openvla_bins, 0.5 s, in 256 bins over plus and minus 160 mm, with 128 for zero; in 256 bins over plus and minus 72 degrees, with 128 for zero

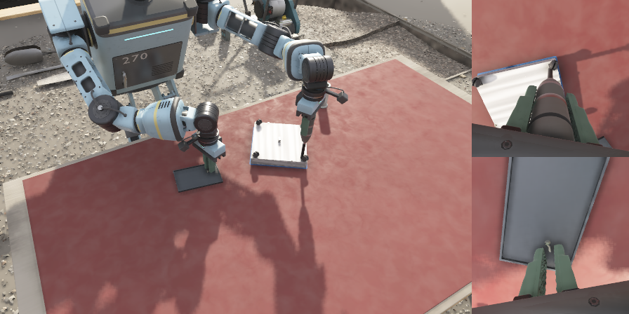R -87 32 1241, 0 72 70, -69 -50 52, 12. L 224 -92 1166, 0 72 69, -53 59 -61, 36. Base. Camera 909, 1 -72 -70

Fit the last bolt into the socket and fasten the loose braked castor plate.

127 131 131 128 128 128 28 128 128 128 128 128 128 2 128 128 128
